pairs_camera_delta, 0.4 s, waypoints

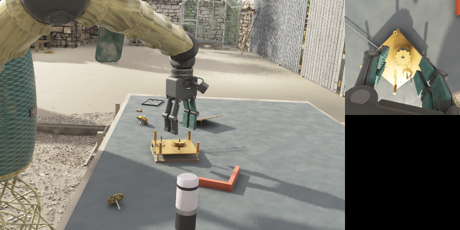R 24 30 1136, -2 96 28, -76 16 -63, 60. Camera 428, 5 -96 -26

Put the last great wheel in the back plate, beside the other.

position x=+0 y=-3 z=+0 rotation rx=-0.1 ry=+0.0 rz=+0.0
